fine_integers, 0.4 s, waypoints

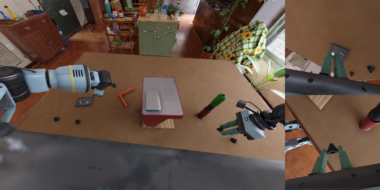R 343 -365 139, 0 39 -92, 89 -41 -18, 28. L 534 368 94, 15 58 -80, -96 -12 -27, 8. Base. Camera 157 8 604, 60 6 -79, 11 -99 0
34257,-36550,13887,-23710,-14583,-2948,2817,53383,36815,9446,-19628,15969,3479,839,0,0,0

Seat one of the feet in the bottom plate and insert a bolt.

38297,-33336,20786,-25348,-8930,-1703,2532,54347,27813,14185,-21640,14819,611,685,0,-9,0
